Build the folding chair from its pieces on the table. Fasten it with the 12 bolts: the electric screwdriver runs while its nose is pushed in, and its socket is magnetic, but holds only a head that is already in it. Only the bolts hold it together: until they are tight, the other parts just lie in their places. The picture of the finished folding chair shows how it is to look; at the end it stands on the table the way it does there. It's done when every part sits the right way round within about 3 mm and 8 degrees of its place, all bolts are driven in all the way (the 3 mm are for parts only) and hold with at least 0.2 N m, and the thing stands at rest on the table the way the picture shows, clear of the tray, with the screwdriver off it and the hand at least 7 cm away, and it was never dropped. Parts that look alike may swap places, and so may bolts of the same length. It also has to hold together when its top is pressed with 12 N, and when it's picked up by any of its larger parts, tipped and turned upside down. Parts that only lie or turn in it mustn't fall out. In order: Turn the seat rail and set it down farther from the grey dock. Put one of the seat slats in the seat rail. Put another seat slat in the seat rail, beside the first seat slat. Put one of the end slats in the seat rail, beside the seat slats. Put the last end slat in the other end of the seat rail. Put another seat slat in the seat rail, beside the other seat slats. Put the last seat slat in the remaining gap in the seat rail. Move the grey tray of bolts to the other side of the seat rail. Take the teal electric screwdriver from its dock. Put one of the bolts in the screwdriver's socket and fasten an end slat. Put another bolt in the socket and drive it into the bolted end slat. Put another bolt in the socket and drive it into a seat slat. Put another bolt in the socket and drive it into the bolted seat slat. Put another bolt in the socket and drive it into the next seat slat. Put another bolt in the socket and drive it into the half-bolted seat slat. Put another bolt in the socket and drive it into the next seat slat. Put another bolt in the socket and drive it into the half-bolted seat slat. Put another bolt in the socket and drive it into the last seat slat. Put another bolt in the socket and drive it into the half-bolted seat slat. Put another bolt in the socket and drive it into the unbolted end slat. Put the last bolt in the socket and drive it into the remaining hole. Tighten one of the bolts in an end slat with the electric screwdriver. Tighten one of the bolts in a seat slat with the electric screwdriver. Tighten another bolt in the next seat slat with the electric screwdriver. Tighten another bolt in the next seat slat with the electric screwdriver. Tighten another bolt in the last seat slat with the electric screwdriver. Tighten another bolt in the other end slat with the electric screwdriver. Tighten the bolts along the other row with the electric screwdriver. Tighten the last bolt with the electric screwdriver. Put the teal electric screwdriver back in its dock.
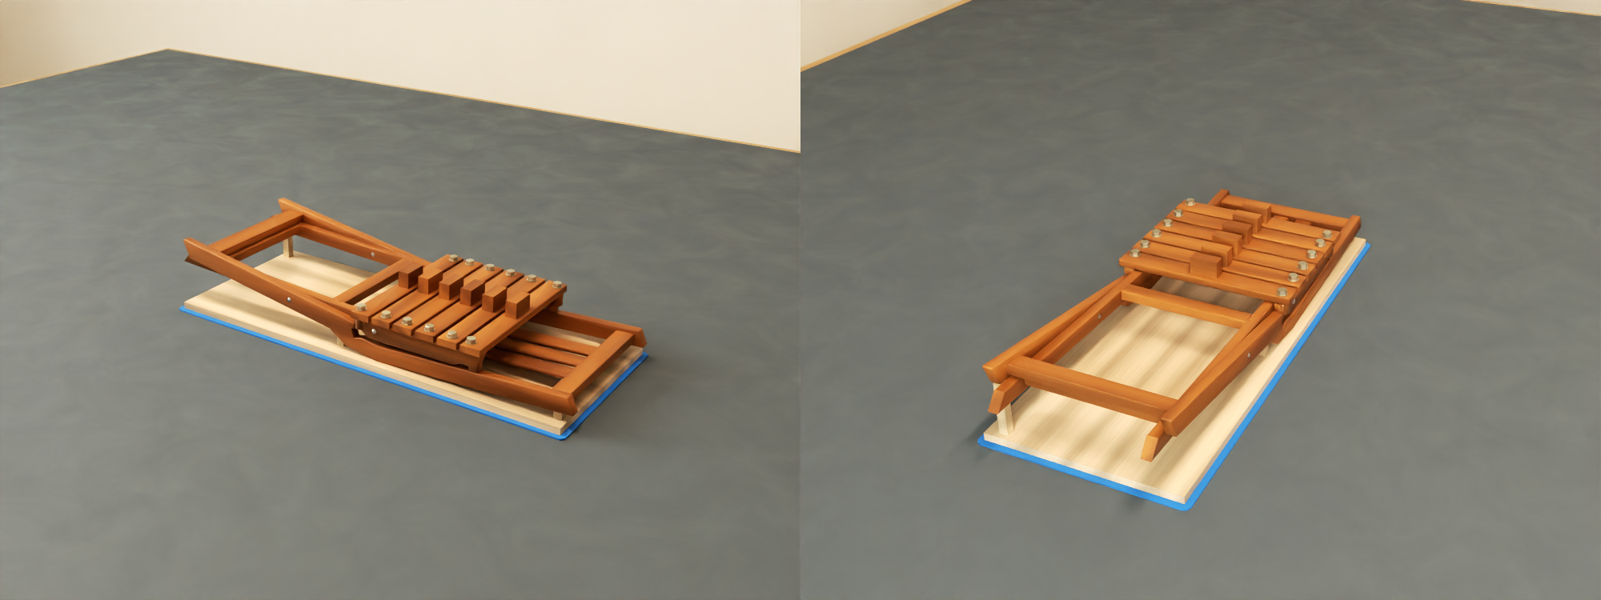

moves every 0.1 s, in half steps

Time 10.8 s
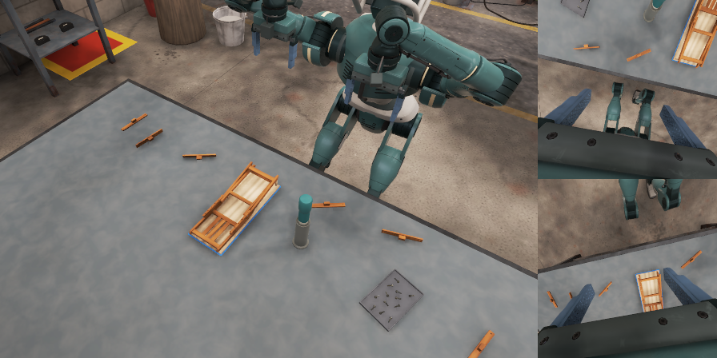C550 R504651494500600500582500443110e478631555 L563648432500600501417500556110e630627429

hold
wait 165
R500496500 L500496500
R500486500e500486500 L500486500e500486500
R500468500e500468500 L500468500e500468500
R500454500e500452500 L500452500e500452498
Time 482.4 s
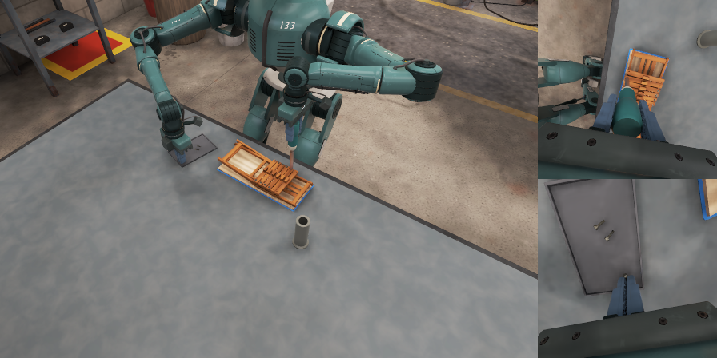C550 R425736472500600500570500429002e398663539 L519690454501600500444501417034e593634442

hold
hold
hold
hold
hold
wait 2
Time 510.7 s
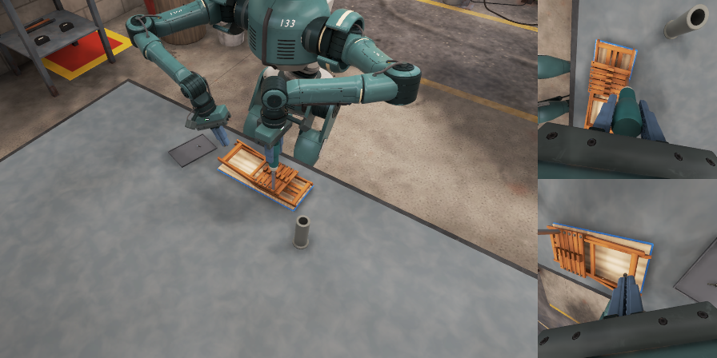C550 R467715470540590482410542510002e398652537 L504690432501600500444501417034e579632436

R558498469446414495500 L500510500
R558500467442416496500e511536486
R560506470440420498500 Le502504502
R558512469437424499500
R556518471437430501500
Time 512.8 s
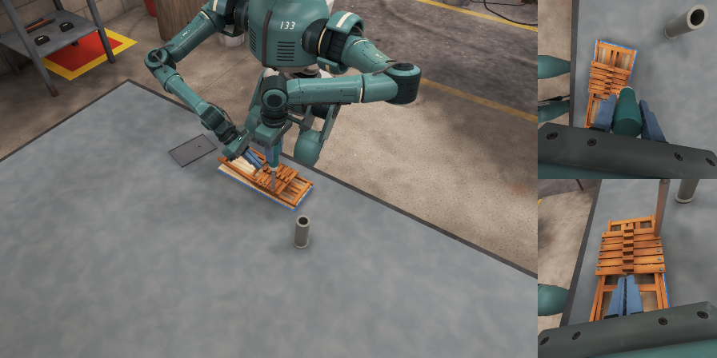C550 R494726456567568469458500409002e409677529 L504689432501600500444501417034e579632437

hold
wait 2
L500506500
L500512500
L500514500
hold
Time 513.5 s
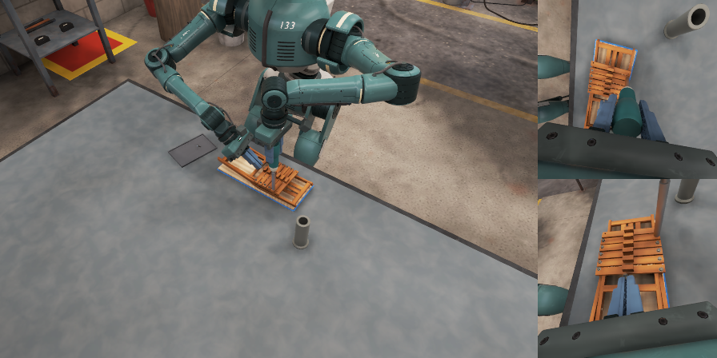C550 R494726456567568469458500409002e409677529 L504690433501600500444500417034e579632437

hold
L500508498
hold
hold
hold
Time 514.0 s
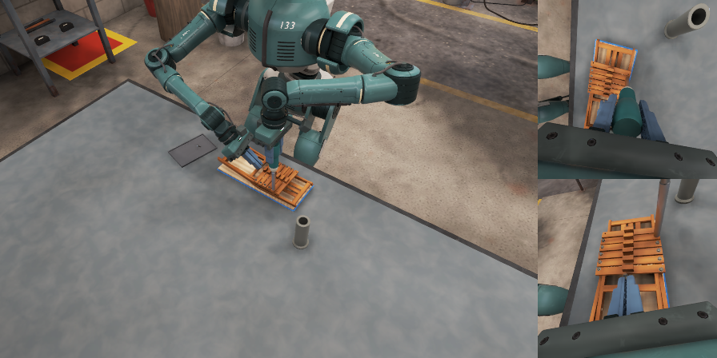C550 R494726456567568469458500409002e409677529 L504690432501600500444501417034e579633437

hold
L500508500
hold
L500504500
L500500498
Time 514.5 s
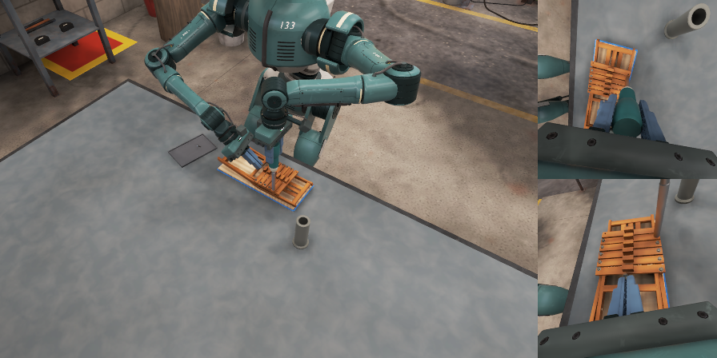C550 R494726456567568469458500409002e409677529 L504690433501600500444500417034e579633437

L500498498
hold
hold
L500502500
hold
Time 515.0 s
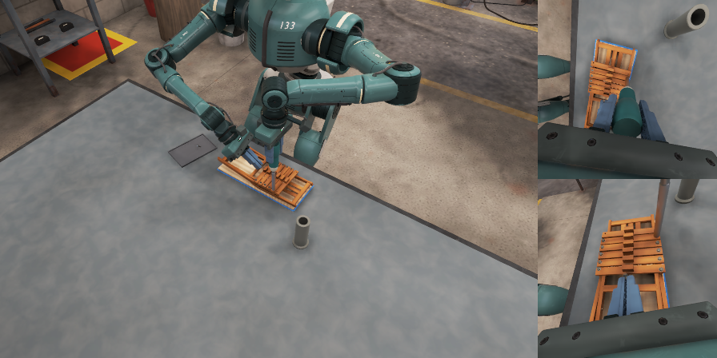C550 R494726456567568469458500409002e409677529 L504690432501600500444501417034e579632437

hold
hold
hold
hold
hold
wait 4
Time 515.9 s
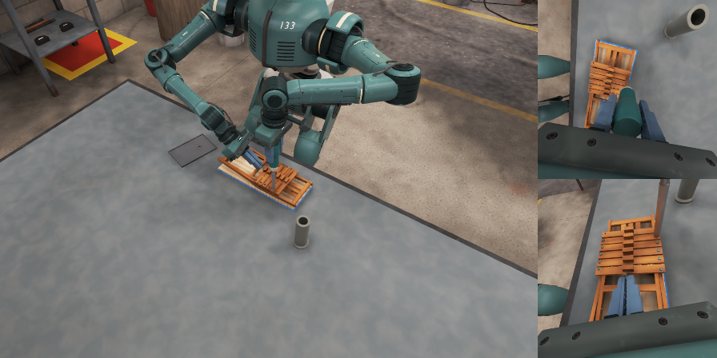C550 R494726456567568469458500409002e409677529 L504690432501600500444501417034e579632437

hold
hold
hold
hold
hold
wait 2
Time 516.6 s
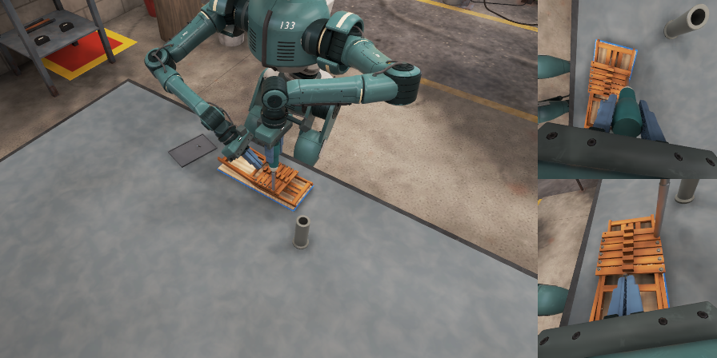C550 R494726456567568469458500409002e409677529 L504690432501600500444501417034e579632437

hold
hold
hold
hold
hold
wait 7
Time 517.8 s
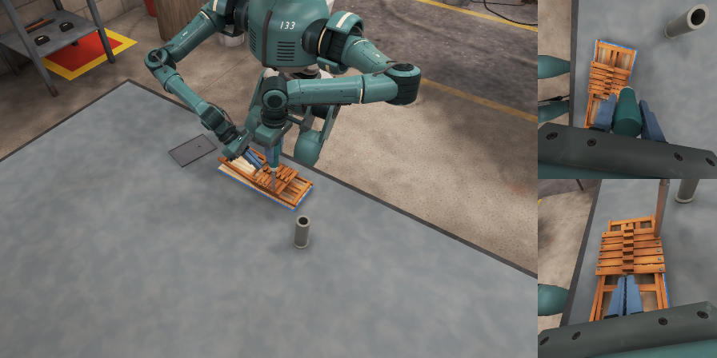C550 R494726456567568469458500409002e409677529 L504690432501600500444501417034e579632437

hold
hold
hold
hold
hold
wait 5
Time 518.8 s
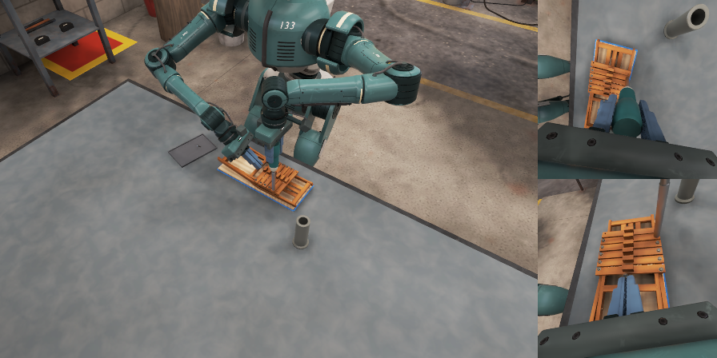C550 R494726456567568469458500409002e409677529 L504690432501600500444501417034e579632437

hold
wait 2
L500500500
L500496500
L500490500
L500484500
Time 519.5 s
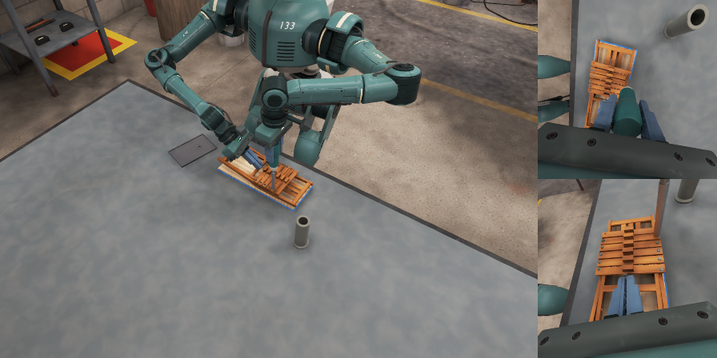C550 R494726456567568469458500409002e409677529 L504689432501600500444501417034e579632437

L498476500
L498474500
L496472499
L494470499
R498504502 L492470499
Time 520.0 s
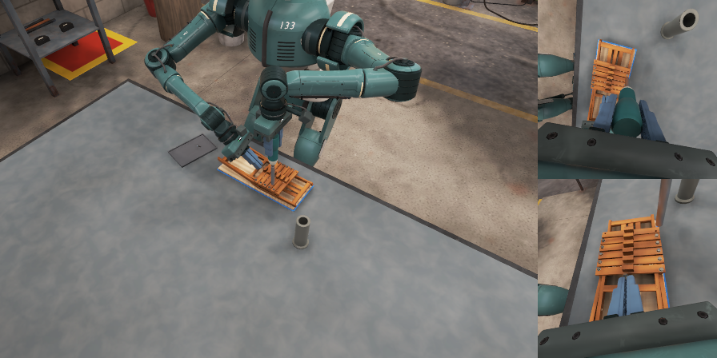C550 R494726456567568469458500409002e409677529 L503682432501600500444501417034e578630437

R496498501 L492470499
R488484498500500500500 L486470500
R481470493499500496500 L478466500
R469460482494500487500 L460462499
R458458470490500478500 L444460496e443470500
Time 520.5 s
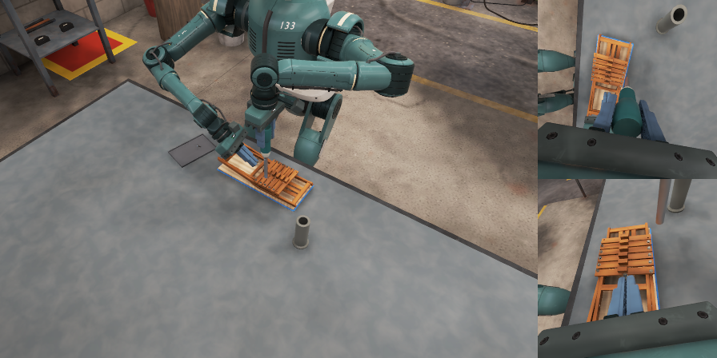C550 R489720454570563468458500409002e407676531 L497674432501600501444501417034e573626437

R446462458485500467500 L427460498
R440466449481500458500 L421462499
R441472445480500454500 L431472502
R449476444479500456500 L445482503
R468480452482500464500 L467494504
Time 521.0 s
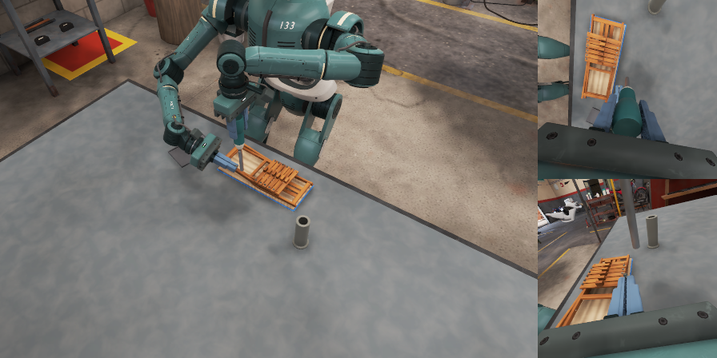C550 R475712440588528461459501409002e412690536 L479666432501600500444501417034e555621438

R486484461486500475500 L483500503
R503488472492500486500
R514494478497502493500
R515496486
R512498490
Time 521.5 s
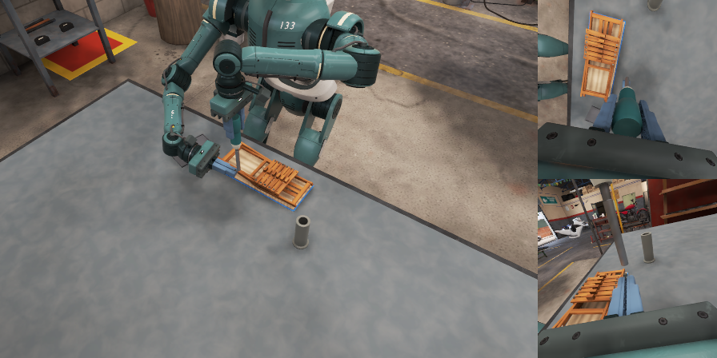C550 R476710434590517459459500409002e419694531 L478667432501600500444501417034e552621438

R505500495
hold
hold
L500498502
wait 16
L498500502
L495500503
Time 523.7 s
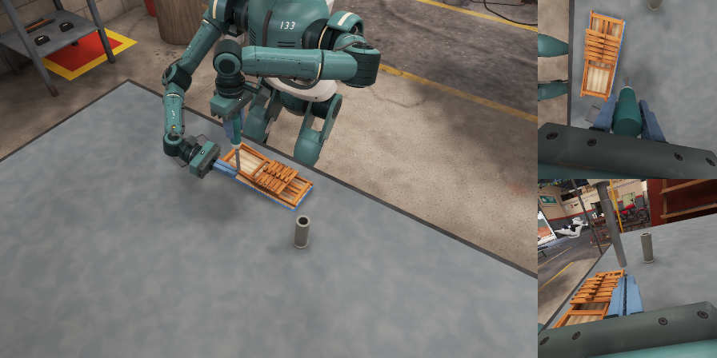C550 R477710434590517459458500409002e419693531 L478667433501600500444501417034e552621438

L493502505
L491502505
L493502503
L494502501
L498504502
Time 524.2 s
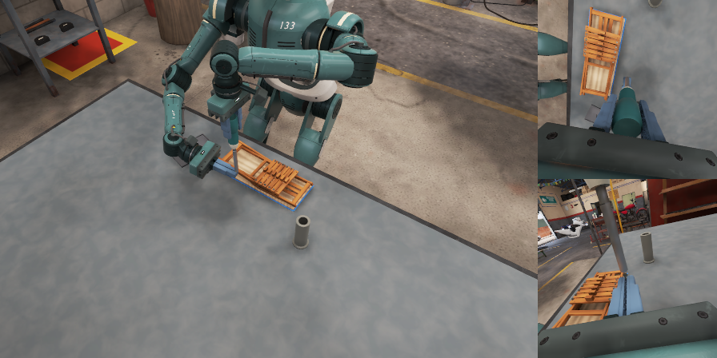C550 R477710434590517459458500409002e419693531 L476668433501600500444501417034e551621438

L500504502
L500504502
L500504500
hold
L500500500
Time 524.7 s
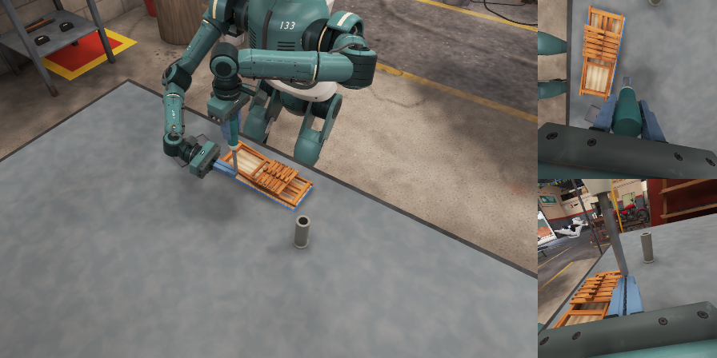C550 R477710434590517459458500409002e419693531 L476669434501600500444501417034e551622438

R500498500
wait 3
L500502500
L500504500
L500506500
L500506500
L500506500
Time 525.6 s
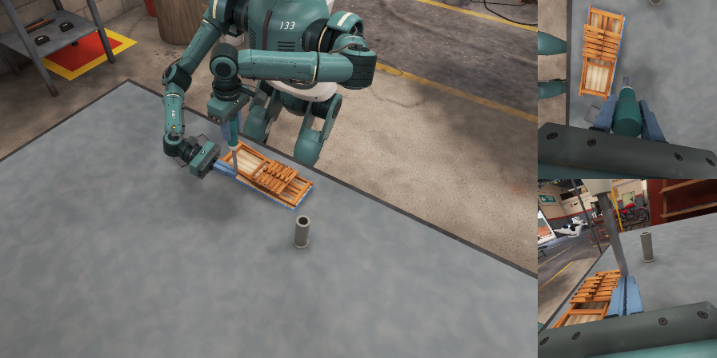C550 R477710434589518459458500409002e419693531 L476670434501600500444501417034e551622438

L500506500
L500508500
hold
L502508500
hold
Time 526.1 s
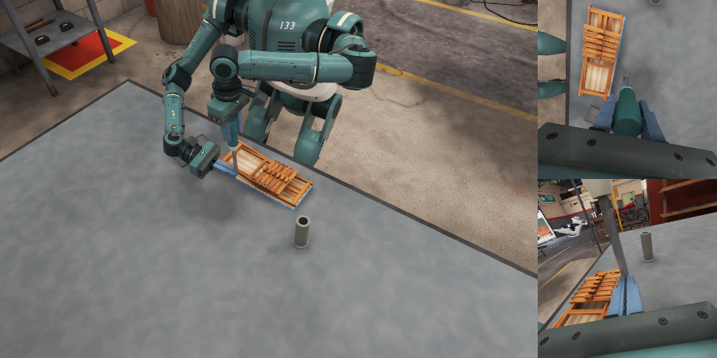C550 R476710434589518459458500409002e419693531 L476670434500600500444500417034e551622438

L502508500
hold
L500508500
hold
hold
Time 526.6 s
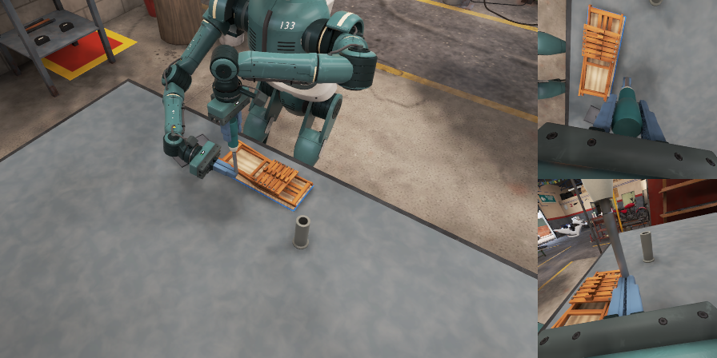C550 R477710434589518459458500409001e419693531 L476670434501600500444501417034e551622438

hold
L500502500
L500500500
L500498500
hold
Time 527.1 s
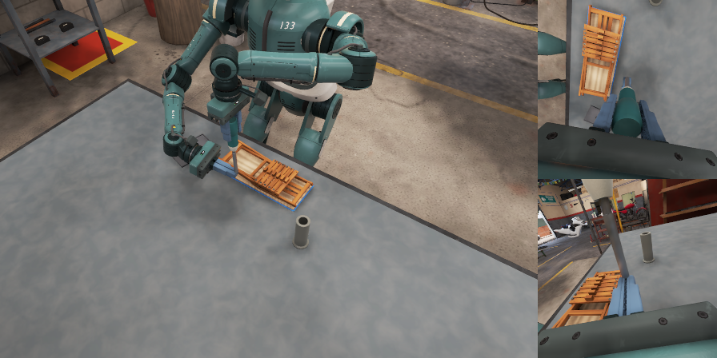C550 R477710434589518459458500409002e419693531 L476670433501600500444501417034e551622438

hold
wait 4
R500500500500498500514
R500500500500500500507
hold
hold
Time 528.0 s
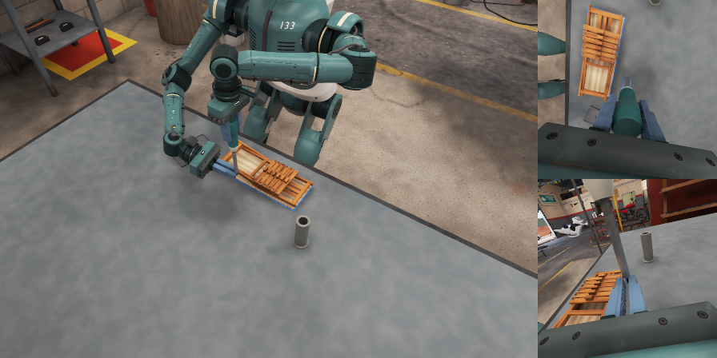C550 R477710434589518459458500409007e419693530 L476670433501600500444500417034e551622438

R500498500
hold
L500498502
L500496502
L502494500
R493500503 L506492499
R486500508502500498500 L514490498
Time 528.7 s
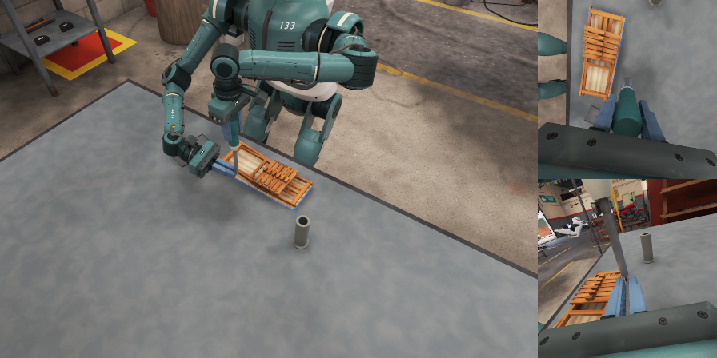C550 R476709434590518459458500409007e419693531 L477669433501600500444501417034e551622438

R477500518514502498500 L530492503
R471502525528506501503 L547498508
R468504535548510502500 L566504518e565500499
R466508543567516501500 L579510526
R467508549579526500500 L588516531
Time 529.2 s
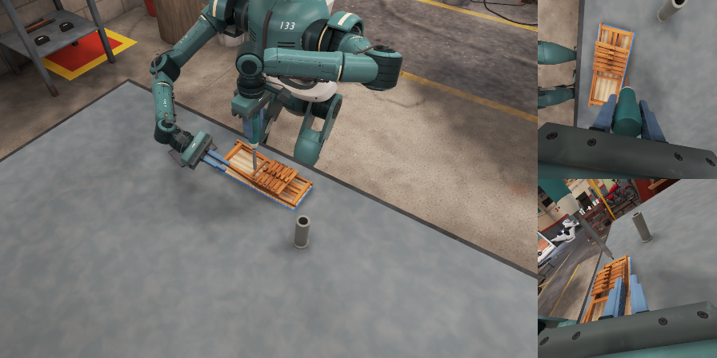C550 R468710442585534461450534421010e409687537 L492671438500600500444500417034e565622437

R469510551589534501500 L593520536
R468510553593542504500 L595520539
R468510553590548505500e456404517 L591520538e588520519
R468510557586556505500 L585522535
R468508557582560506500 L574524531
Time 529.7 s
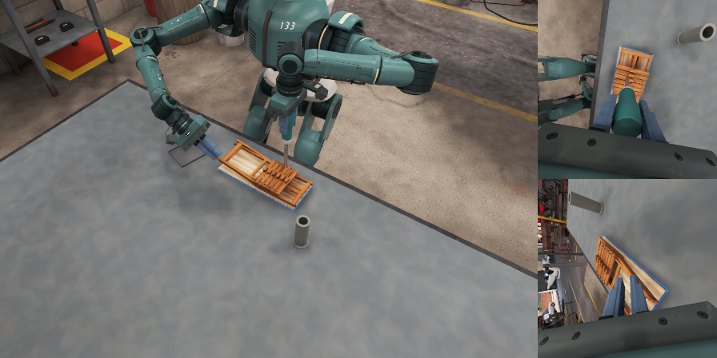C550 R460713457568566468429570493010e397665543 L516677447500600500444500417034e588628441

R466508555580566510500 L557524524
R466506553575570511500 L538522515
R466506555569576514500 L523516508
R466506557564578515500 L513510506
R464508557558582518500e511416494 L506504503
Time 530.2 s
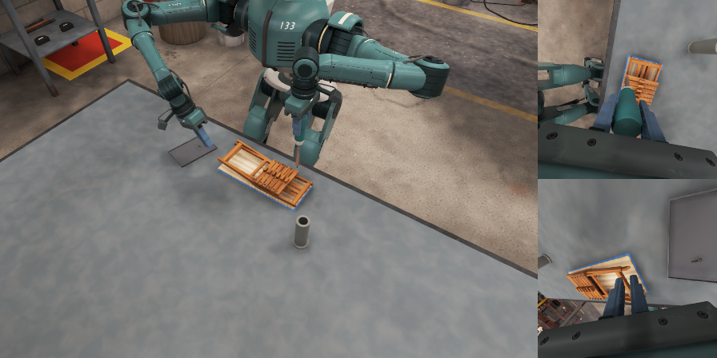C550 R451715471541589481447540575010e394643544 L523681450501600500444501417034e598633444

R464512555553586521500
R466520555547588524500
R466528557542588528500
R469536549532582528500e518478479
R472544542524572526500
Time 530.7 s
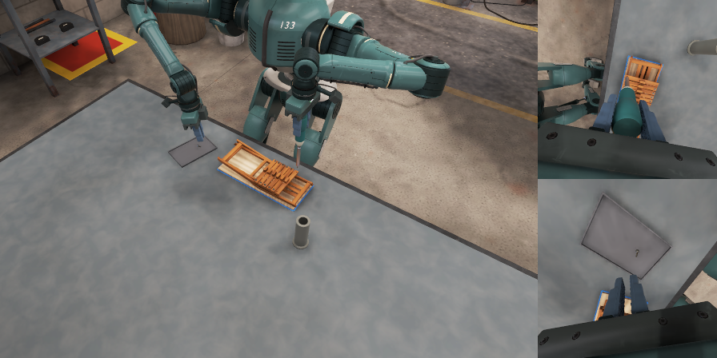C550 R442722485509599495513503599010e399628540 L523681450501600500444501417034e598633444

R480546533515556519500e505518481
R486538522508538514500e498528489
R493532515505522509500e493534495
R497522506
hold
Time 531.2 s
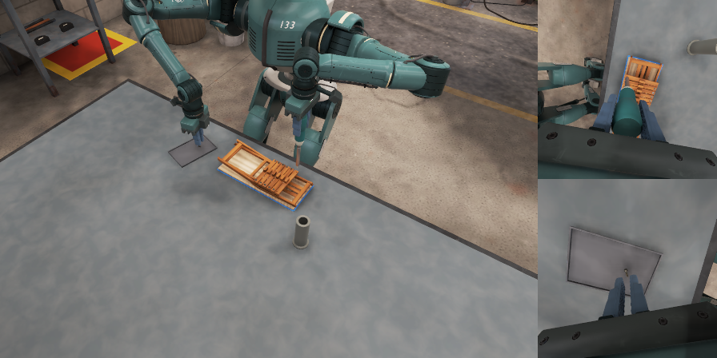C550 R439730489499600500536500593010e399634537 L523681450501600500444501417034e598633444

R500504500
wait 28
L500500500
R500504500 L500504500
R502508500 L500508502
R502516498e496520499 L500512502
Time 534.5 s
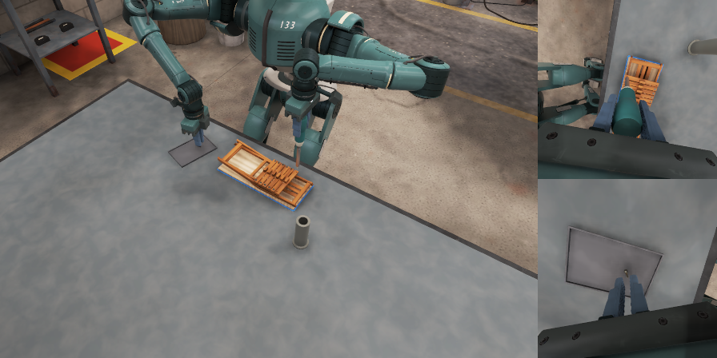C550 R439731489500600500536500593010e399634537 L523682450501600500444501417034e598633444

R502520498 L500516502
R500520500e493530503 L498516500
R500516500 L498514500
R500512500 L498512500
R500506498 L500508500
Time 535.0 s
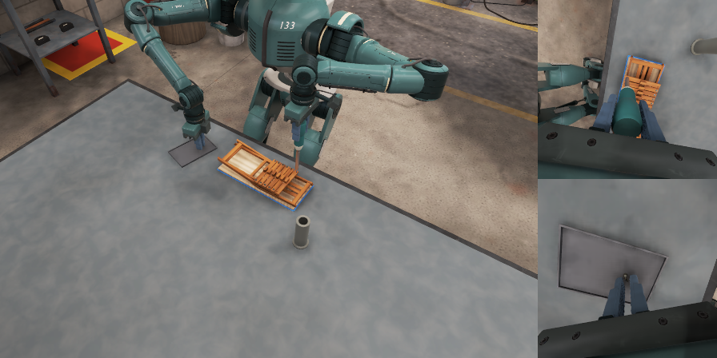C550 R440736489500600500536500593010e398640537 L523687451501600500444501417034e598635444

R500504500 L502506500
hold
hold
R500502502500500500490
hold
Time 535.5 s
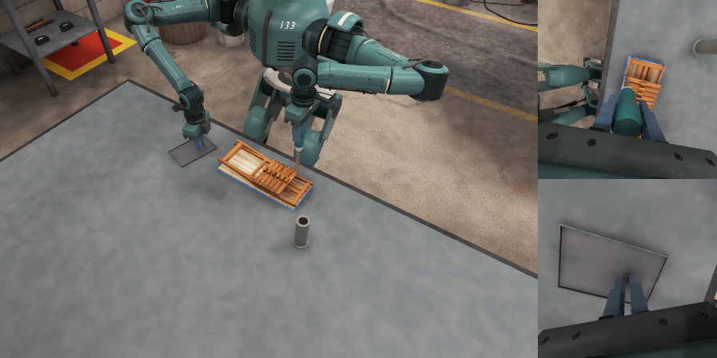C550 R440736489500600500536500593007e398640537 L523688451501600500444501417034e598635444

L498498500
hold
hold
hold
hold
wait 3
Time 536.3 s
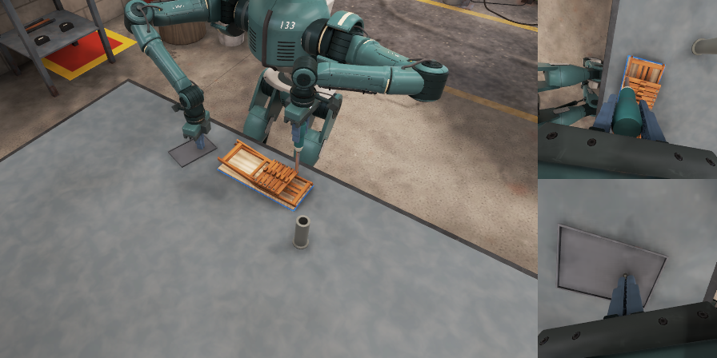C550 R440736489500600500536500593002e398640537 L523687451501600500444501417034e598635444

hold
hold
R500500500
R500494500
R500488500 L500500502
R500480498
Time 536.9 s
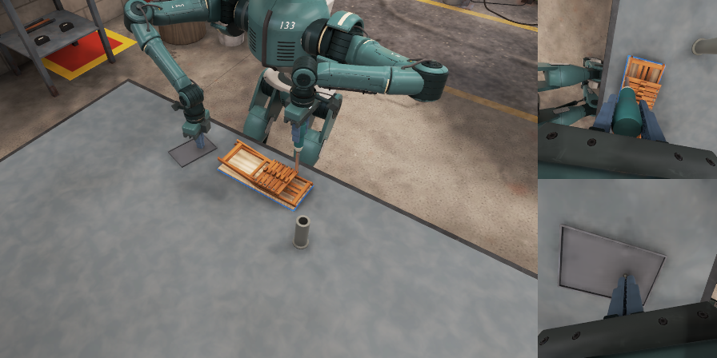C550 R440734489500600500536500593002e398640537 L523688451501600500444501417034e598635444

R500476498 L500500502
R500476500 L498500502
R500482502 L498502502
R500490500
L500502500
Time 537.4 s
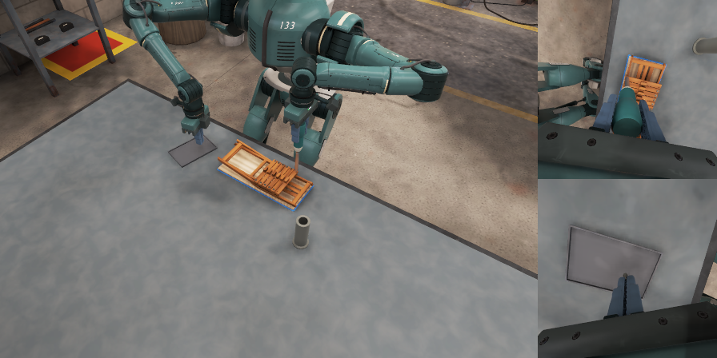C550 R440730489500600500536500593002e398637538 L523688451501600500444501417034e597635444

hold
hold
L500500500
hold
L500500500
L500500500
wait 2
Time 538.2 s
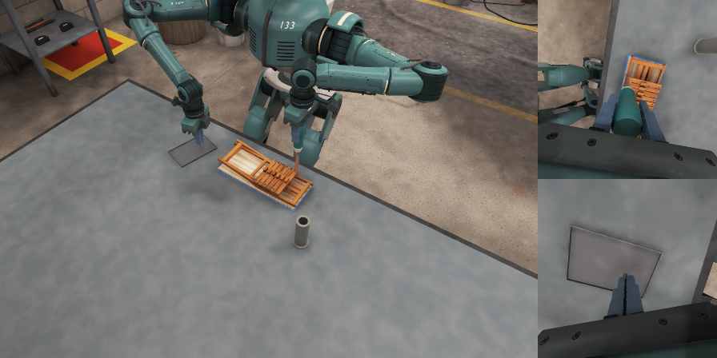C550 R440730489500600500536500593002e398637538 L523689451501600500444501417034e597636444

hold
hold
hold
hold
hold
hold
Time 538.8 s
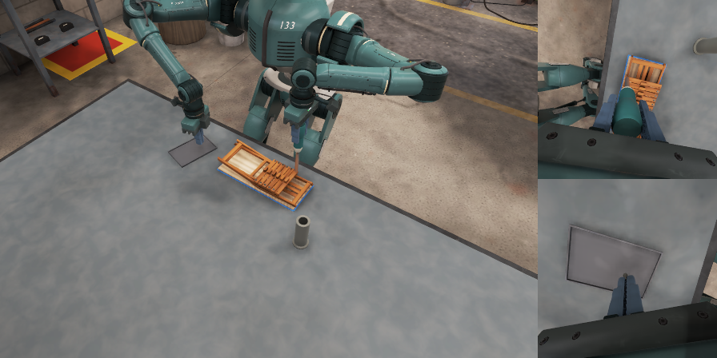C550 R440730489500600500536500593002e398637538 L523689451501600500444501417034e597636444

hold
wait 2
L500502500
R504494499500492498500 L500506500
R511484494499480496500 L500510500
R523468486493462491500 L500512500
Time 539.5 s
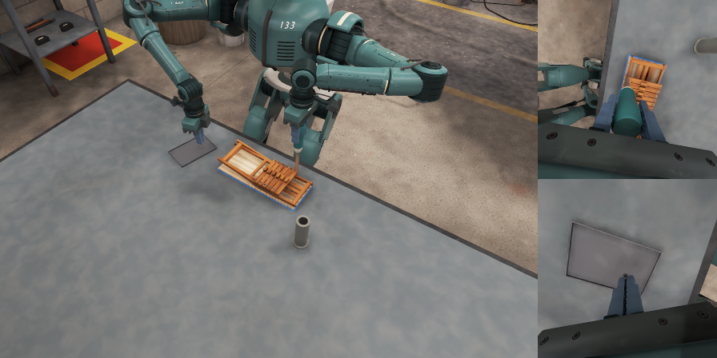C550 R441728488501600500530500595002e398637539 L523689451501600500444501417034e597636444

R534454479490442486500
R545448473485422483500
R552448466481408482500 L500508500
R557462463474404483500
R557476463470402485500
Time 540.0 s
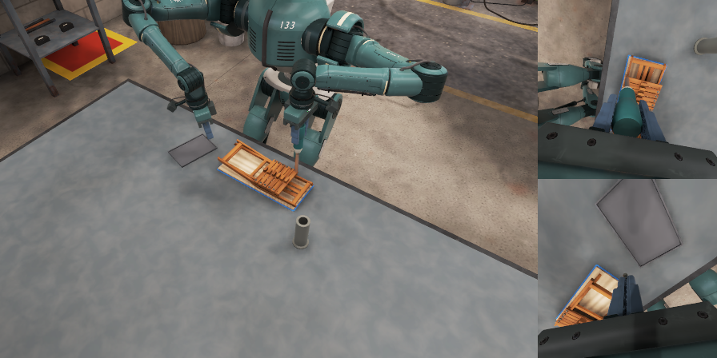C550 R453716481518598492462515591002e397637540 L523690451501600500444501417034e597636443

R557488465464402488500e502528490
R556494467459404489500
R557498465455406490500
R557498463453406492500
R557500463448408495500 L500508500
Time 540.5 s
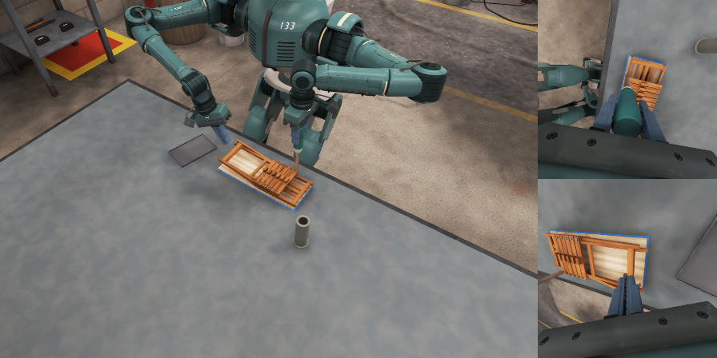C550 R468715472539590482412542521002e398647537 L523690451501600500444501417034e597636443

R557500465442410496500e509542485
R554502467438412497500 L502508500e502496502
R554506467435416501500
R554516467435422503500
R554524467437430503500 L500508500
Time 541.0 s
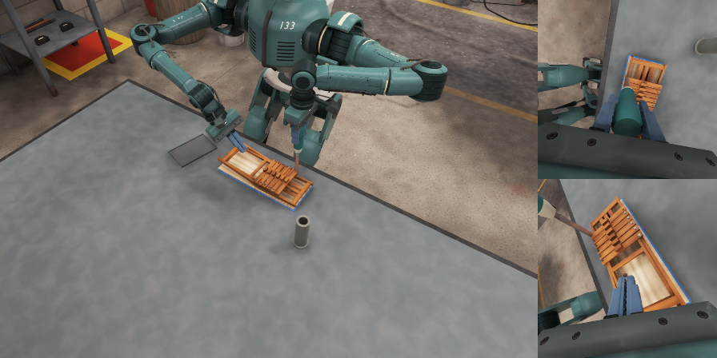C550 R482716463557578474430529434002e401659532 L523690451501600500444501417034e597635444

R550530470443442502500
R544534471455456502500
R534534478471472501500 L502504500
R525532482484486501500 L502502500
R516524489 L500500500
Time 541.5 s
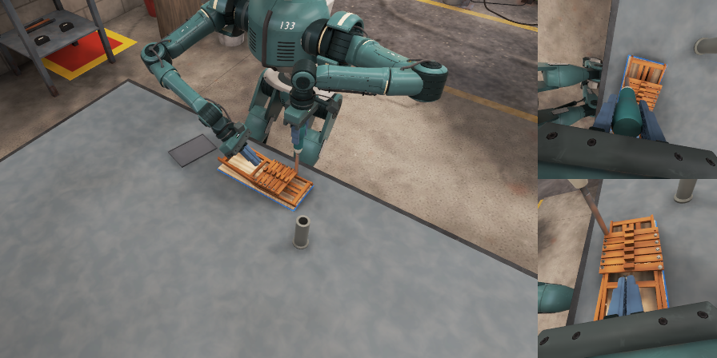C550 R493724457567568470458501409002e407672528 L523690451501600500444501417034e598635444

R509518493 L500498500
R503512496
R500508500
hold
hold
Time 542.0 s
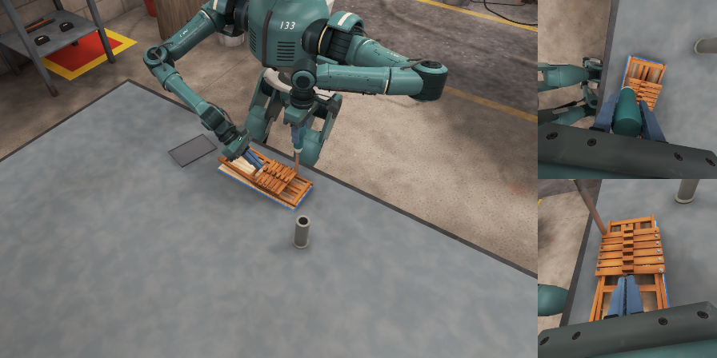C550 R494726456567568469458500409002e409674528 L523689451501600500444501417034e597635444

hold
hold
hold
hold
hold
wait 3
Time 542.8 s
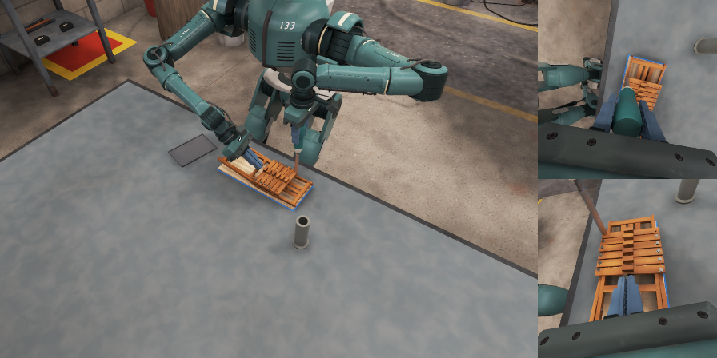C550 R494726456567568469458500409002e409674528 L523689451501600500444501417034e598635444

hold
L500500500
L500496500
L500492500
L498486500
